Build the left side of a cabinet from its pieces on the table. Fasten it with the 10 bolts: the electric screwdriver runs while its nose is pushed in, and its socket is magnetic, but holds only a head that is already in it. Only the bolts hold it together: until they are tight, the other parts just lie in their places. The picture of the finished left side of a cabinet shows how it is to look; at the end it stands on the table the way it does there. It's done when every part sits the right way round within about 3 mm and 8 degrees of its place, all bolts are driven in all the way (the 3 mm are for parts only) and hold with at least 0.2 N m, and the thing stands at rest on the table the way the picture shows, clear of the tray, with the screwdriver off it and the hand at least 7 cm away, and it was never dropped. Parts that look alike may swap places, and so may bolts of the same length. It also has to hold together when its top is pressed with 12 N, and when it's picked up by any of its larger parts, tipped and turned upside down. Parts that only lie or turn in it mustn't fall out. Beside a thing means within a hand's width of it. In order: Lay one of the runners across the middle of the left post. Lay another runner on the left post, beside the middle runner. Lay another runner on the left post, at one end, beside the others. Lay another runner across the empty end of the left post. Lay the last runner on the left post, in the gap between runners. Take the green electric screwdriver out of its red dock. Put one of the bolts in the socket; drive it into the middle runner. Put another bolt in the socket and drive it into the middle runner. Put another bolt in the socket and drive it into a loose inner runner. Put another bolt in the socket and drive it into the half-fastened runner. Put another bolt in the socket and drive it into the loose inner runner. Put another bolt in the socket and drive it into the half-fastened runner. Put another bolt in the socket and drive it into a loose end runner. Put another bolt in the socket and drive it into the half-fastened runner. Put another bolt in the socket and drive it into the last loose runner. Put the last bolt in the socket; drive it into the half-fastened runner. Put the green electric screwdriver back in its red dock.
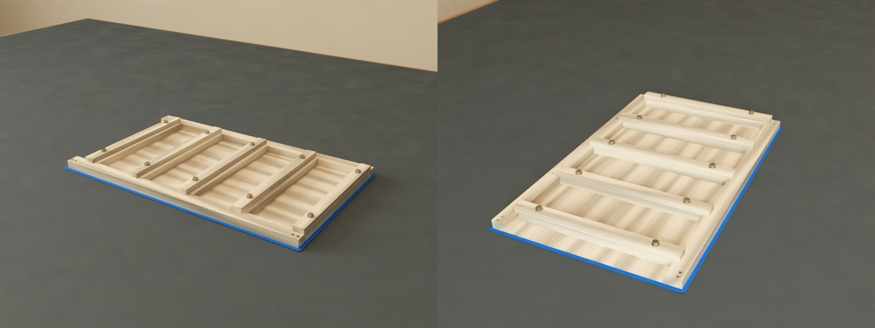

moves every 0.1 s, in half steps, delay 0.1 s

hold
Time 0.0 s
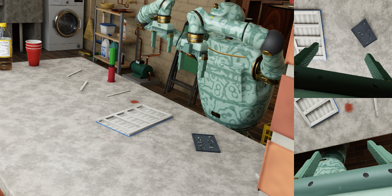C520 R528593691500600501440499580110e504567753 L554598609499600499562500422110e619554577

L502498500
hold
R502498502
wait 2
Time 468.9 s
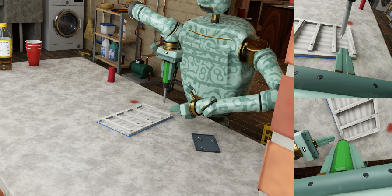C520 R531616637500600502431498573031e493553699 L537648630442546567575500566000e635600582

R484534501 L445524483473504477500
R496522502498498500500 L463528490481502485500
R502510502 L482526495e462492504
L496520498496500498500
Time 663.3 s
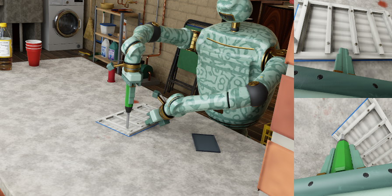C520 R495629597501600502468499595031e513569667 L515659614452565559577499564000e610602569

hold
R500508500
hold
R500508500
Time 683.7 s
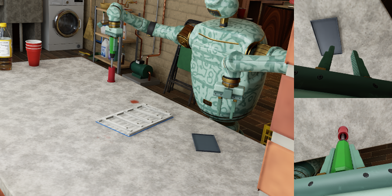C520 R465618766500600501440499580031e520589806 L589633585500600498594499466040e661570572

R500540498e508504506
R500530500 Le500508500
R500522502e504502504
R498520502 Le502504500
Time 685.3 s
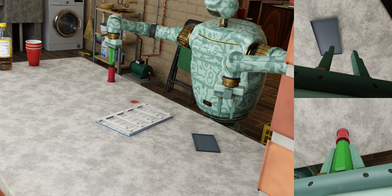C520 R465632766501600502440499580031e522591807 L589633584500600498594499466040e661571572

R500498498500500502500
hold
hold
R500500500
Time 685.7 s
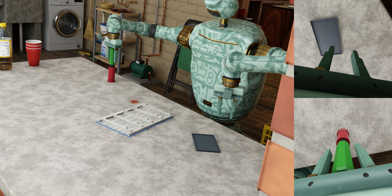C520 R465632766500600502440499580056e522591807 L589633584500600498594499466040e661571572

hold
R500490500
R502478500500500500506
R502460502
R500440502500500500504
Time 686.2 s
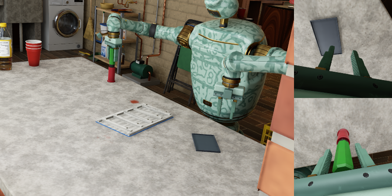C520 R465628766500600502440499580062e522590807 L589633584500600498594499466040e661571572

R500428500
R500424498500500500503
R502432498
R502444502
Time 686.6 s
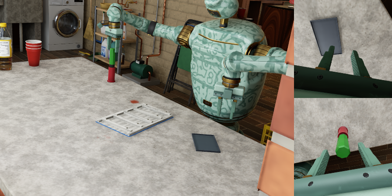C520 R465613766500600501440499580069e519585805 L589633584500600498594499466040e661571572

R502458502
R502474500
R500486500
R500494500
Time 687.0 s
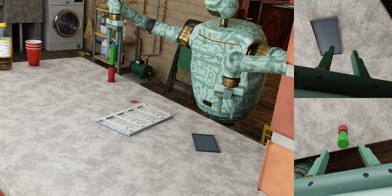C520 R465605766500600501440499580069e517583803 L589633584500600498594499466040e661571572

hold
hold
hold
hold
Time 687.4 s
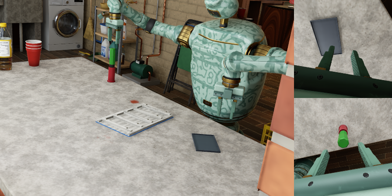C520 R465604766500600501440499580069e517583803 L589633584500600498594499466040e661571572

hold
hold
hold
hold
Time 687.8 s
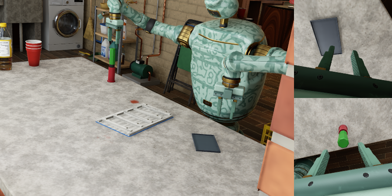C520 R465604766500600501440499580069e517583803 L589633584500600498594499466040e661571572

done
